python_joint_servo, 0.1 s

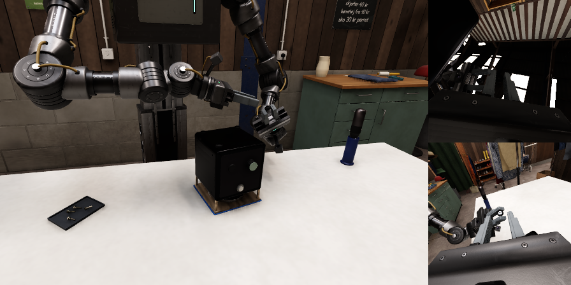R joints 44 19 -85 110 -3 -25 -132, 429 141 281, 32 91 -27, 94 -33 0, 34. L joints 6 33 -60 82 51 56 15, 445 193 250, 55 -57 61, 29 81 51, 17. Torso joints 877. Base. Camera 1010 -241 447, -83 38 -40, 41 91 2
right.servo_j([0.767, 0.339, -1.477, 1.921, -0.052, -0.439, -2.305])
right.gripper.move(0.034)
left.servo_j([0.111, 0.576, -1.043, 1.423, 0.899, 0.972, 0.257])
left.gripper.move(0.017)
torso.move(0.877)
base.move(0.000, 0.000, 0.000)

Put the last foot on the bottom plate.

right.servo_j([0.769, 0.297, -1.478, 1.870, -0.053, -0.430, -2.308])
left.servo_j([0.110, 0.576, -1.042, 1.422, 0.899, 0.972, 0.259])
left.gripper.move(0.000)
